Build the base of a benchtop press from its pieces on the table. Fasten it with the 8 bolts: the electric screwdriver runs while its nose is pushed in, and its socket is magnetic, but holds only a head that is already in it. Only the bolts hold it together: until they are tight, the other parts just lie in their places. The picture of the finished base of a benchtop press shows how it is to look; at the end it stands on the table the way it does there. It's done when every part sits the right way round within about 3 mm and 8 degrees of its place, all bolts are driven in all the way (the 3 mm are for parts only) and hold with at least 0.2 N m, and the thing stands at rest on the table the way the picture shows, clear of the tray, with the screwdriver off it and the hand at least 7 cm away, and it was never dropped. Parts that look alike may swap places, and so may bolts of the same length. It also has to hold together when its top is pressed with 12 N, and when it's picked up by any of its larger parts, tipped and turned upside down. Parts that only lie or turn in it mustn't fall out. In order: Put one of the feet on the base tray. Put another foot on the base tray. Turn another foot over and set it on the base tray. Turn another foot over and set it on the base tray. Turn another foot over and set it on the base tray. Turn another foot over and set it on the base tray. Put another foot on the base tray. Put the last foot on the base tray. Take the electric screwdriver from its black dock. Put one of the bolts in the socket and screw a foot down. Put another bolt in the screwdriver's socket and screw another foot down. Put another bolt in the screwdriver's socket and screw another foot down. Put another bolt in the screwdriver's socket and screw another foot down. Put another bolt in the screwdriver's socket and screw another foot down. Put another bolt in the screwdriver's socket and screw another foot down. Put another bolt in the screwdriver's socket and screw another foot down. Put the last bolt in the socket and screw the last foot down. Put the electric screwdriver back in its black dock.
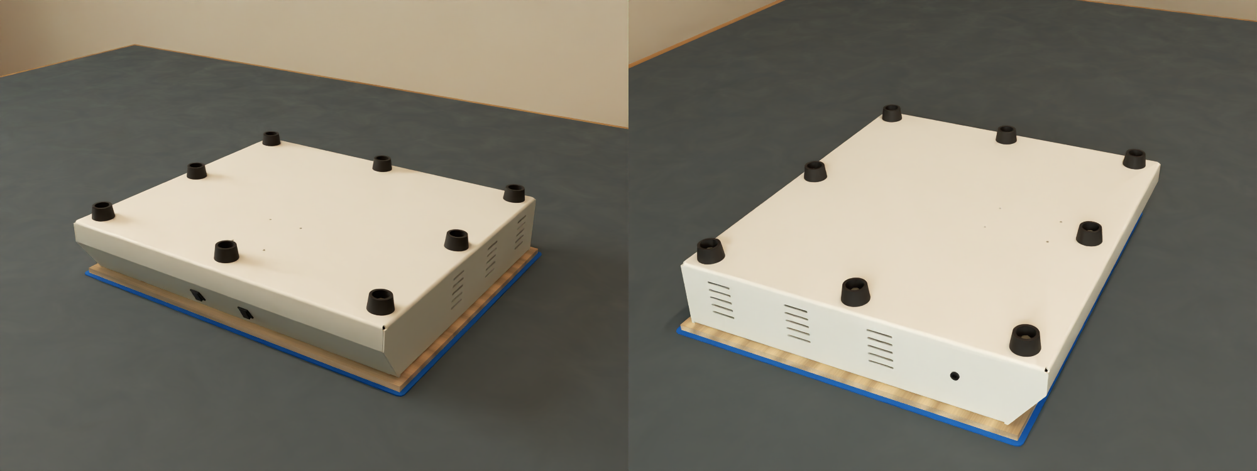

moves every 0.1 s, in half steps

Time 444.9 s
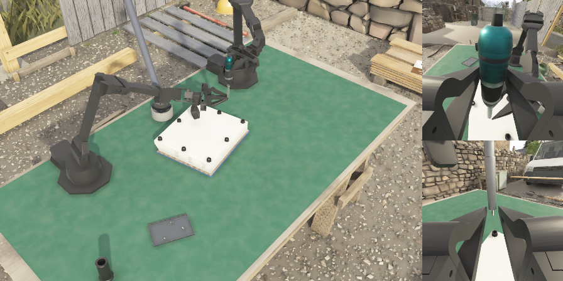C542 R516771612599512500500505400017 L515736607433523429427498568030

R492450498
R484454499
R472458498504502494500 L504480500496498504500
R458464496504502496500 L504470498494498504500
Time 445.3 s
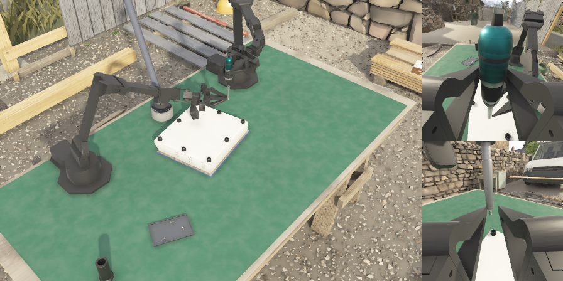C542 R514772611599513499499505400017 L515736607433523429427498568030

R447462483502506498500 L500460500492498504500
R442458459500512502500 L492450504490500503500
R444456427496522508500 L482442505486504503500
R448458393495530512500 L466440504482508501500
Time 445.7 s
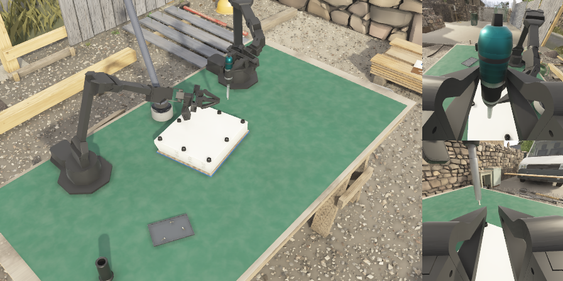C542 R506771605598518492492501400017 L515735607433522429427497568030

R451466369495538518500 L442446505482514501500
R456474351495542522500 L416456505480522501500
R459482343497546524503 L393474506484526503500
R459488343499546526500 L379502507490530503500
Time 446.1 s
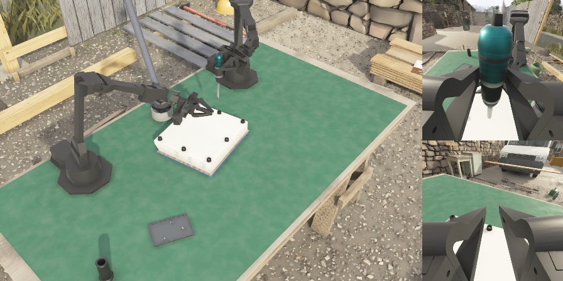C542 R499771584591530470471493405019 L502733608426518436435502576030

R459488347502546528500 L371518509494532504500
R464486352506546528500 L369522509494532502500
R468486354510546529500 L371528507496530502500
R468492354512548531500 L375532507496528502500
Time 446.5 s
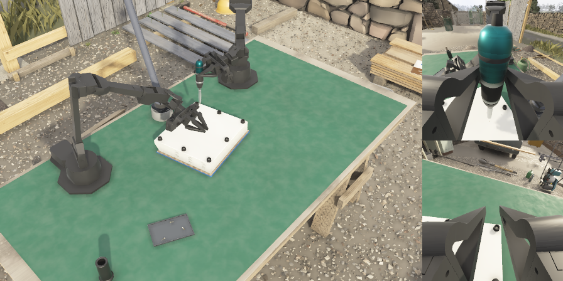C542 R493775561573547450452484414020 L482742609416519450449502586030

R470498356516548531500 L384536505498524504500
R472508358518548533500 L393538506498522504500
R472516358522548535500 L411542507500518502500
R472520358526548536500 L429546508502514502500
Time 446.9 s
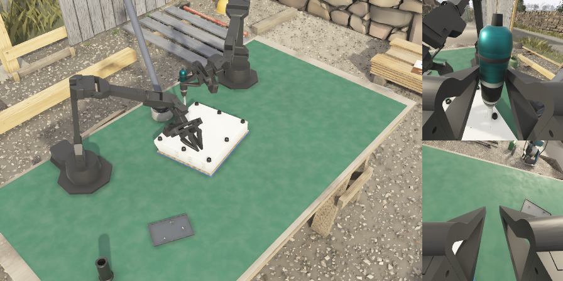C542 R487779539547565440436478427020 L467753611410521461460500592030

R474526358530548534500 L450540507502508502500
R474526360534546532500 L466534506502504502500
R476526362540544528500 L478524505
R476528364545542525500 L486510503
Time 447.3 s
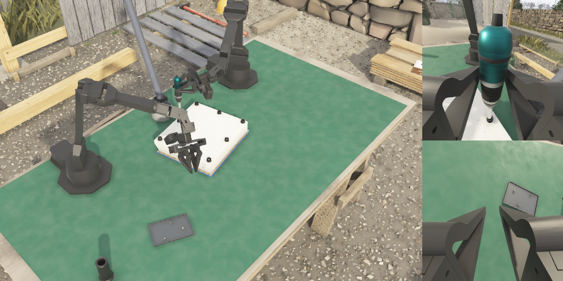C542 R482786517517582446424476439020 L461761611410523464463498593030

R476532366549538519500 L492498502
R477536368551534513500
R479542373552530507500
R483548379552526499500
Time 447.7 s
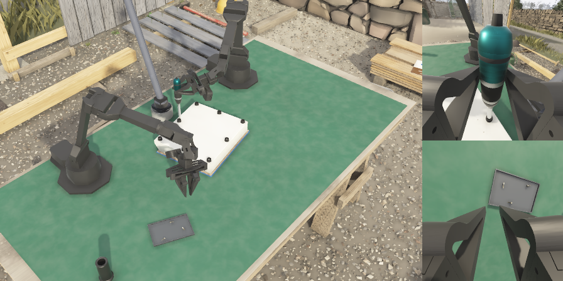C542 R477795497500595469417483448020 L461762612410523464463498593030

R486554391550520493500
R489558407545514487500
R492556429535510486500
R495554456525508487500
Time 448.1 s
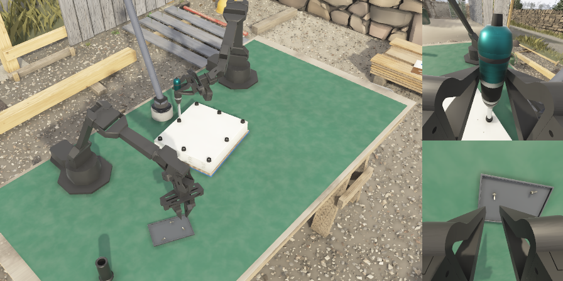C542 R473806483501600494412498452020 L461763612410523464463498593030

R499542476517504491500
R505526490508502492500
R504512494
hold
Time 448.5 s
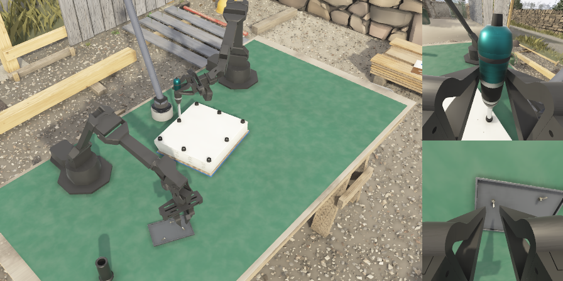C542 R473812481504600499412503453020 L461763612410523464463498593030

hold
hold
hold
hold
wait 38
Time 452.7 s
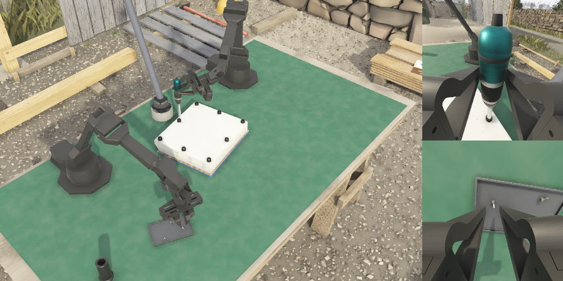C542 R473813481504600499412503453020 L461763612410524464463498593030

R500492494498500498495 L494480500
R500496494 L494484500
R500502494498500498495 L492490500
R498510494498500498495 L492496500
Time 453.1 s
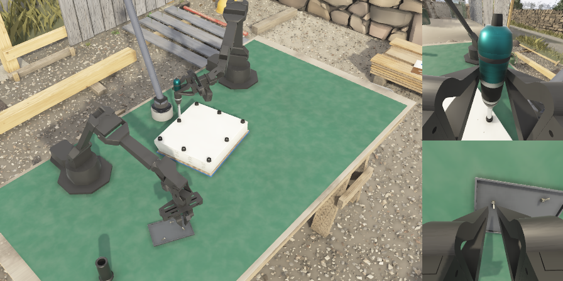C542 R473814481504600499412503453009 L461763611410523464463498593030

R498514494 L490498499
R496514494 L492496500
R496512494 L492494502
R498506492 L494490502
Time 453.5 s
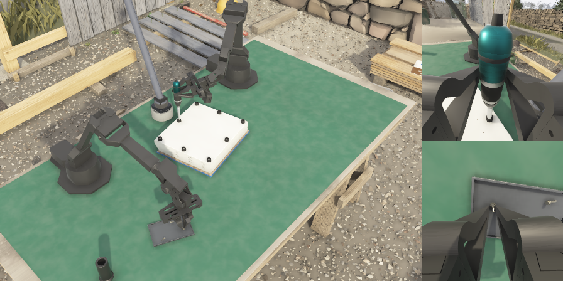C542 R473817481504600499412503453009 L461766611410523464463498593030

R498502492500500498497 L494488502
L494486502494502504500
R500494492498502498497
R500494492498502498500 L494488502498500504500
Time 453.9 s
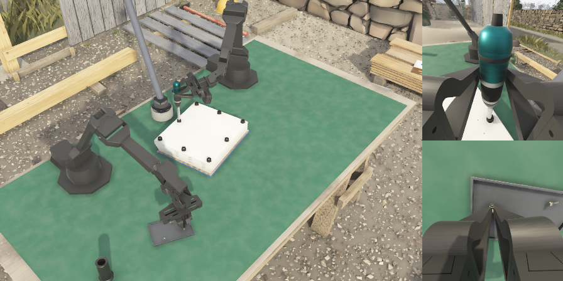C542 R473817481504600499412503453002 L461766611410523464463499593030

hold
R498494492498502498505 L494490502
L494492504498502502500
L494492504498502502500
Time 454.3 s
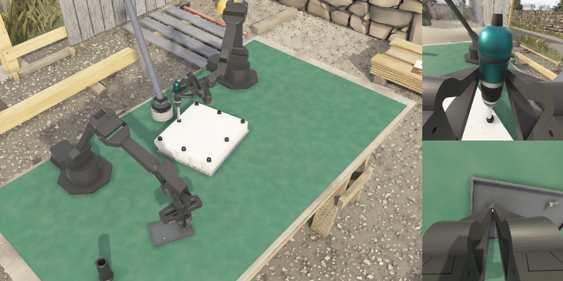C542 R473817481504600499412503453002 L461766611410522463462499593030

L494494504
L494496504496502502500
hold
L494498504500500502500
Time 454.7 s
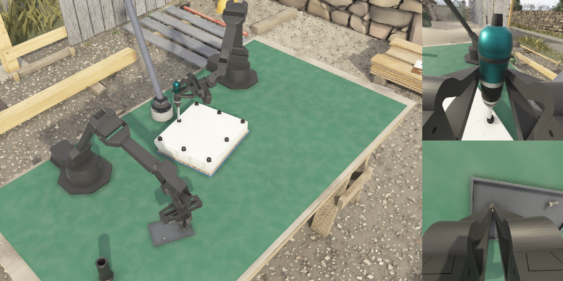C542 R473817481504600499412503453002 L461766611409522463462499593030

L494498504502500502500
L494498504500502502500
L494496506
hold
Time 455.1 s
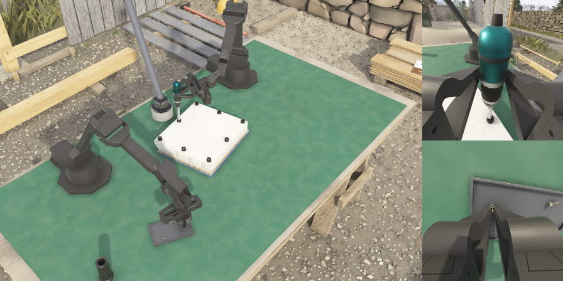C542 R473817481504600499412503453002 L461766611409522463462499593030

hold
hold
hold
hold
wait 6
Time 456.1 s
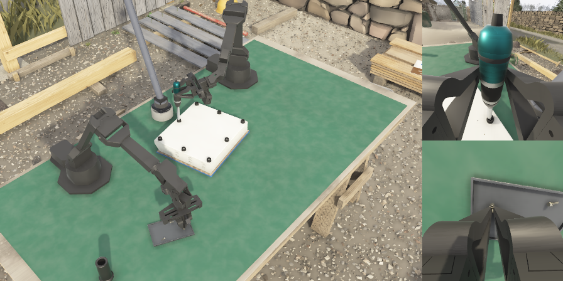C542 R473817481504600499412503453002 L461766611409522463462499593030

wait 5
L496486508496502502500
L495474512492502502500
L499472510492500502500
L504472508
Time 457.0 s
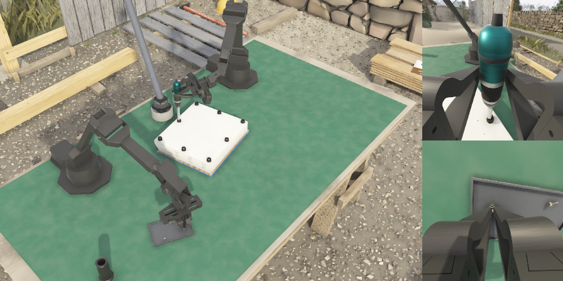C542 R473817481504600499412503453002 L461766612409521463463500593030

L504472504494498504500
L504472504496498504500
L504472504498498506500
hold
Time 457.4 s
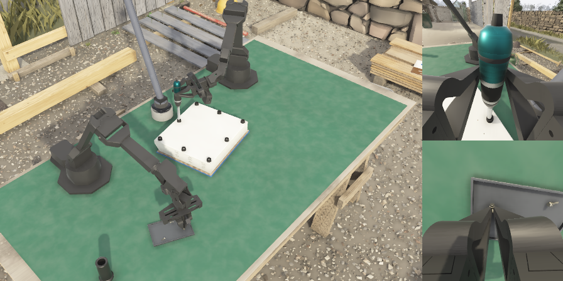C542 R473817481504600499412503453002 L461766612410521463462500593030

hold
L504472504496500504500
L502472504494502502500
L502472504492502502500
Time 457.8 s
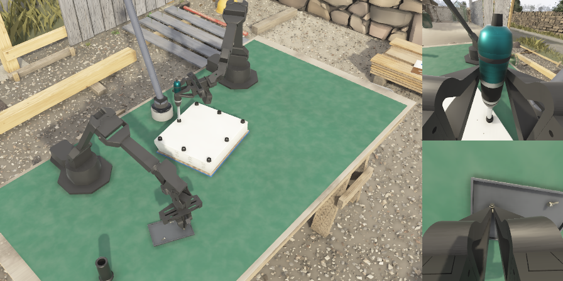C542 R473817481504600499412503453002 L461766612409521463462500593030

hold
L504472502496500504500
L504472502498498504500
L504472502500498504500
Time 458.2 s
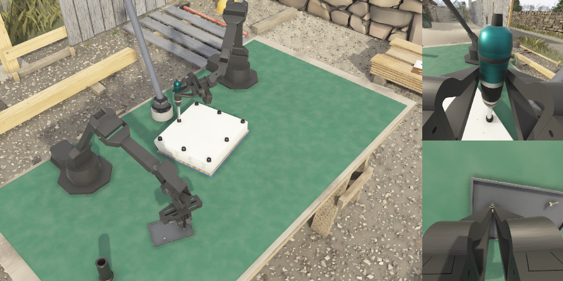C542 R473817481504600499412503453002 L461766612409521463462500593030

L502472502498498504500
L502472502494500504500
L502472502492500502500
L502472502490500501500
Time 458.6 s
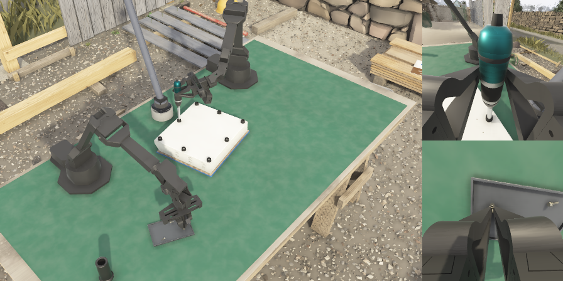C542 R473817481504600499412503453002 L461766612409521463462499593030

L504472502492500502500
L504472502494500504500
L504472502496500504500
hold
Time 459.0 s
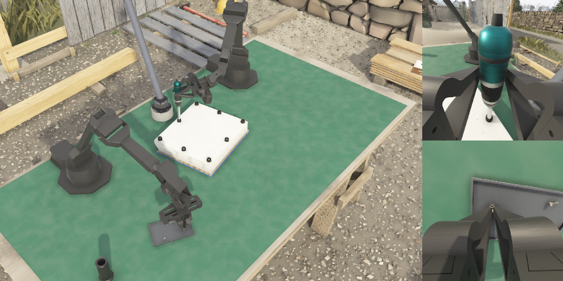C542 R473817481504600499412503453002 L461766612409521463462499593030

L498474500
L492478498
L490480497498500502500
hold
